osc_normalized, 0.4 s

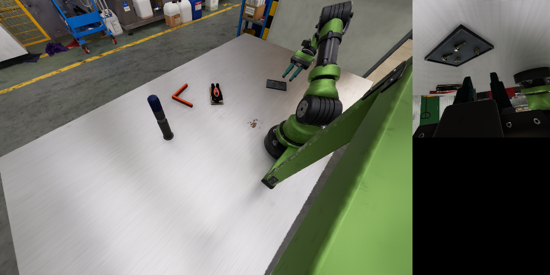R 202 -351 73, 5 73 -68, -100 7 0, 32. Camera 29 451 532, 38 -38 -84, -70 -71 0

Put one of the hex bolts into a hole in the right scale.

[0.004, 0.006, -0.155, 0.011, 0.008, 0.057, 0.48]
